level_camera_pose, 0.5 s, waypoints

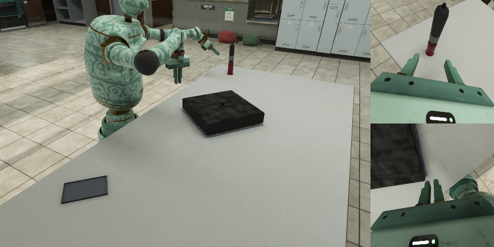R -37 459 1224, 0 100 0, -90 0 -43, 9. L 227 479 1858, 76 64 10, 14 0 -99, 64. Base. Camera 1407, 0 50 87, 100 0 0
R491615556500600500410500457009 L557620715576564510514500401064 B500500500

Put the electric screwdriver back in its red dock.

done
